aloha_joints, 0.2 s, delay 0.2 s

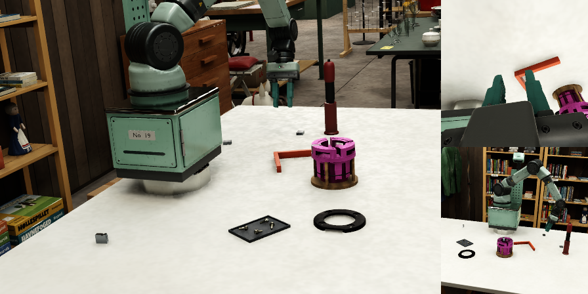R joints -60 50 13 97 -24 55 -11, 192 372 134, 6 -35 -94, 99 15 0, 32. Camera 847 -1475 603, -41 86 -29, 91 40 -8
[-1.053, 0.870, 0.227, 1.695, -0.424, 0.959, -0.185, 0.34]

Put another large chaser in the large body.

[-1.046, 1.019, 0.247, 1.536, -0.407, 0.776, -0.158, 0.34]
